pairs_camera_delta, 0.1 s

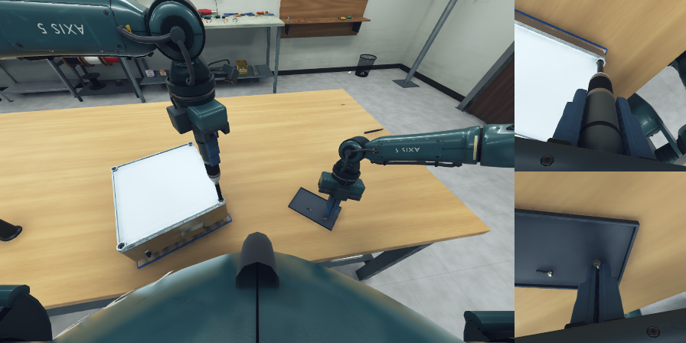R 225 123 575, -11 86 50, 97 21 -15, 2. L -99 -35 381, 0 68 73, 64 56 -52, 29. Base. Head 0 48. Camera 535, 0 -67 -74

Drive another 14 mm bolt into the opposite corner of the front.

R: position x=-30 y=-16 z=-2 rotation rx=+3.5 ry=-11.4 rz=-5.2 grip=-2 | L: position x=-7 y=-17 z=-4 rotation rx=+0.0 ry=+2.6 rz=-2.3 grip=-14 | base forward=+0 left=+0 turn_left=+0.0
